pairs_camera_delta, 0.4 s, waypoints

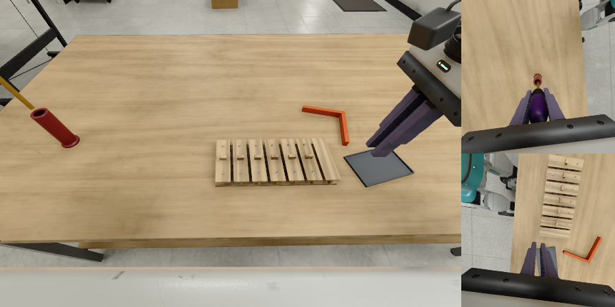R 270 -13 340, 0 58 82, 1 -82 58, 11. L -476 -182 345, 0 57 82, -2 82 -57, 31. Base. Camera 438, 0 -58 -82

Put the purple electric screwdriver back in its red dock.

R: position x=+0 y=+0 z=+0 grip=-1 | L: position x=-3 y=+40 z=+60 grip=-31 | base forward=+0 left=+0 turn_left=+0.0
